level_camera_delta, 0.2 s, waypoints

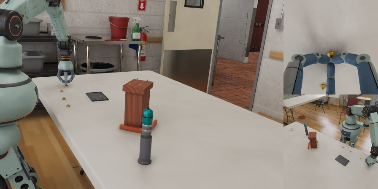R -459 474 1690, 0 100 0, 97 0 -26, 7, tips 0 -11 133, 10 6 132, -10 6 132. Base. Camera 494, 2 29 96, 100 -6 0

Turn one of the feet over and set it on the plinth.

R501512503500500500501t500500500i500500500m500500500 B500500500
